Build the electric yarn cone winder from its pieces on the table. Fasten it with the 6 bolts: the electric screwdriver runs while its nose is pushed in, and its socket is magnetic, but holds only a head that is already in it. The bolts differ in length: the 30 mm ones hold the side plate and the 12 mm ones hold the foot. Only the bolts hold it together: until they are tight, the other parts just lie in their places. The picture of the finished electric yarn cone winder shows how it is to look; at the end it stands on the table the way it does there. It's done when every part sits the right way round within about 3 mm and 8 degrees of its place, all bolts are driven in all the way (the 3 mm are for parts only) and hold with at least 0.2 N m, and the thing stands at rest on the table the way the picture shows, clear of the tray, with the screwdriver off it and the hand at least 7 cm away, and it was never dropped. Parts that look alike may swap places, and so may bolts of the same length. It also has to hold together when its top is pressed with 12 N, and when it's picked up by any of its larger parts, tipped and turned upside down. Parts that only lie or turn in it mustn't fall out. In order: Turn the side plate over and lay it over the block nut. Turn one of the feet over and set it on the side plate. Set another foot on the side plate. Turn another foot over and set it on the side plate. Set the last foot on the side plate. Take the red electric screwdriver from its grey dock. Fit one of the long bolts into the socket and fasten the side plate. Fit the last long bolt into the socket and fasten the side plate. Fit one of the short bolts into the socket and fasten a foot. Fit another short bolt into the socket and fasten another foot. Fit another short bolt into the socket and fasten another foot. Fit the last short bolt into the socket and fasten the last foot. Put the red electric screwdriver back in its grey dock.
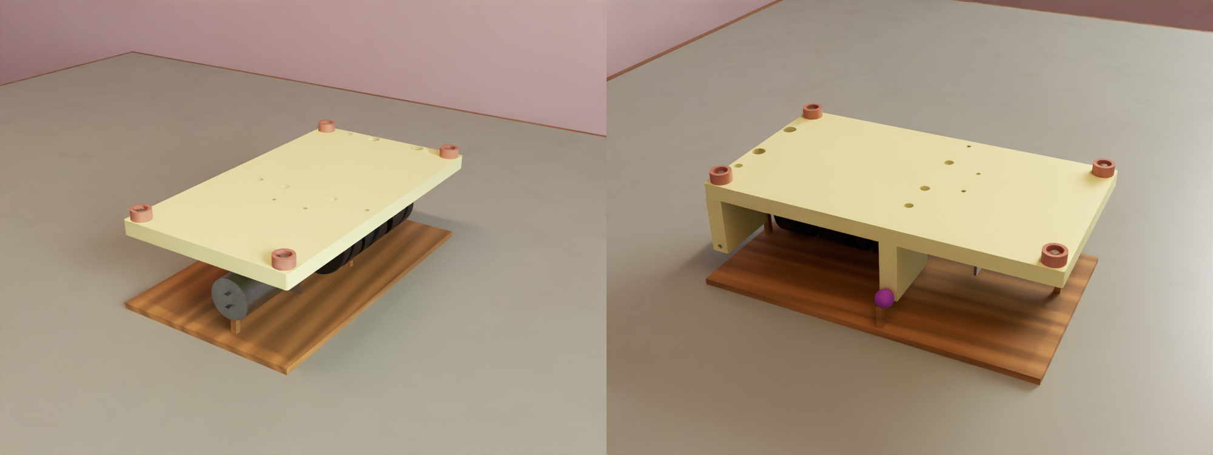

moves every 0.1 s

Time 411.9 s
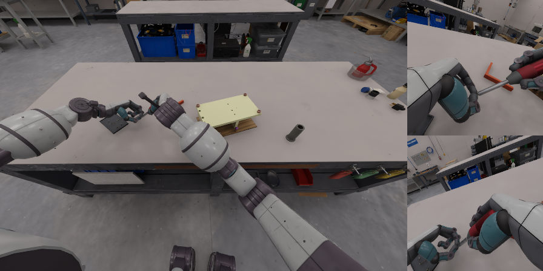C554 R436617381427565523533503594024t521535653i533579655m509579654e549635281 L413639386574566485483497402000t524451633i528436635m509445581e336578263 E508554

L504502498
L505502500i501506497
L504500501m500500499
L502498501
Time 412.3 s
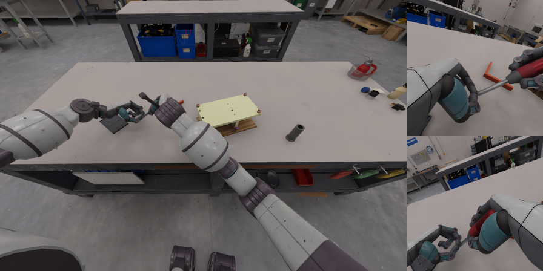C554 R436617381428565523533503594024t521535653i533579655m509579654e549635281 L414640386574566485483497402000t524451633i528436635m509444579e336578263 E508554

L502496501
L503496500
Rt505525492 L504496499
L504496499
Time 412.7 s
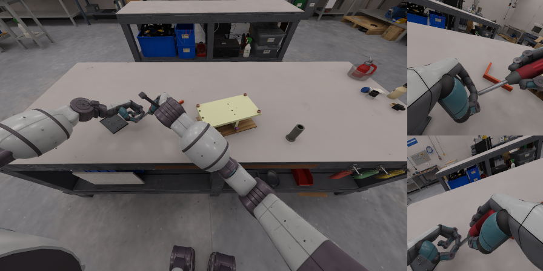C554 R436617381428565524533503594024t521535653i533579655m509579654e549635281 L414639386574566485483497402000t524451633i528436635m509444579e336578263 E508554

L504496499
L504496499
hold
hold
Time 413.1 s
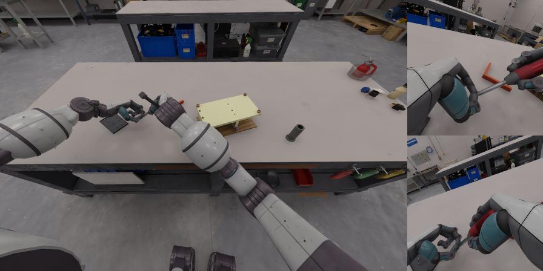C554 R436617381428565524533503594024t521535653i533579655m509579654e549635281 L415638386573566485483497402000t525451633i528435635m509444579e336577263 E508554

hold
hold
hold
hold
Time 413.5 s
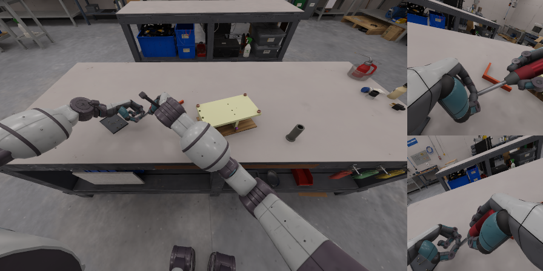C554 R436617381428565524533503594024t521535653i533579655m509579654e549635281 L415638386573566485483497402000t525451633i528435636m509444579e336577263 E508554

hold
hold
hold
hold
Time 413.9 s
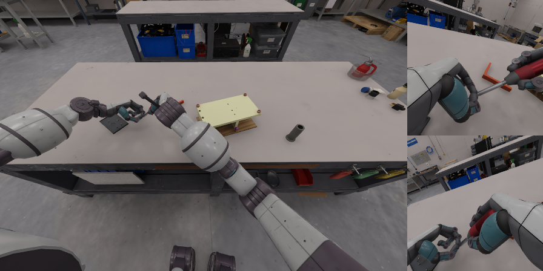C554 R436617381428565524533503594024t521535653i533579655m509579654e549635281 L415638386573566485483497402000t525451633i528435636m509444579e336577263 E508554

hold
hold
hold
hold
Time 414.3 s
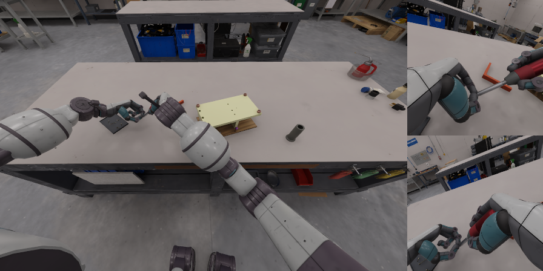C554 R436617381428565524533503594024t521535653i533579655m509579654e549635281 L415638386573566485483497402000t525451633i528435636m509444579e336577263 E508554

hold
Lt501494497
hold
hold
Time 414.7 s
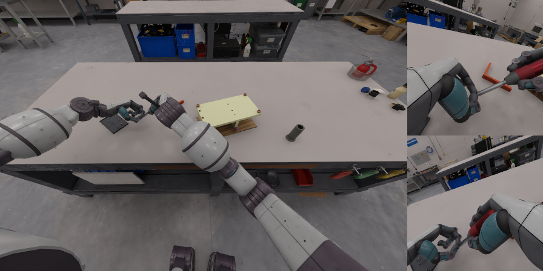C554 R436617381428565524533503594024t521535653i533579655m509579654e549635281 L415638386573566485483497402000t525451633i528435636m509444579e336577263 E508554

hold
hold
hold
hold
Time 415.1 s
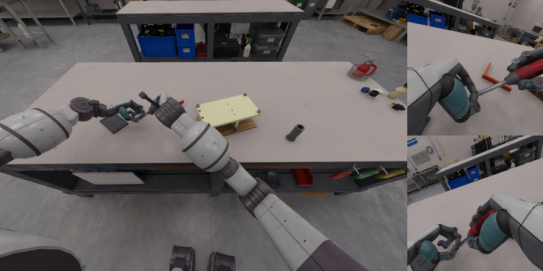C554 R436617381428565524533503594024t521535653i533579655m509579654e549635281 L415638386573566485483497402000t525451633i528435636m509444579e336577263 E508554

hold
hold
hold
hold
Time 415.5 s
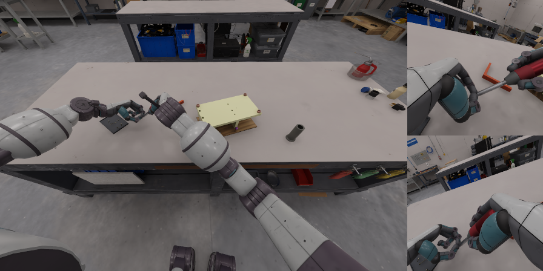C554 R436617381428565524533503594024t521535653i533579655m509579654e549635281 L415638386573566485483497402000t525451633i528435636m509444579e336577263 E508554

hold
hold
hold
hold
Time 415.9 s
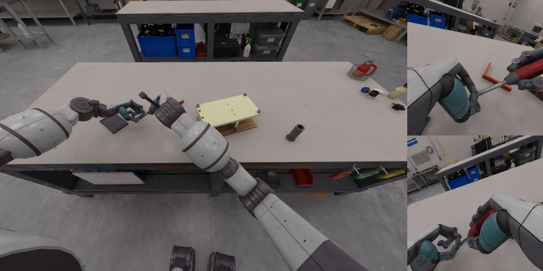C554 R436617381428565524533503594024t521535653i533579655m509579654e549635281 L415638386573566485483497402000t525451633i528435636m509444579e336577263 E508554

hold
hold
hold
hold
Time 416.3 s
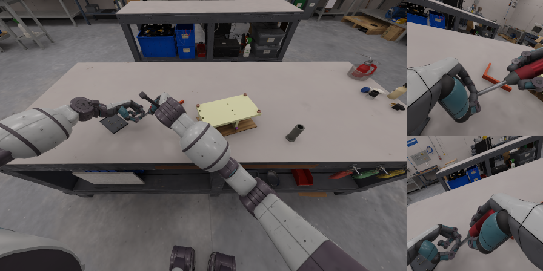C554 R436617381428565524533503594024t521535653i533579655m509579654e549635281 L415638386573566485483497402000t525451633i528435636m509444579e336577263 E508554

hold
hold
hold
hold
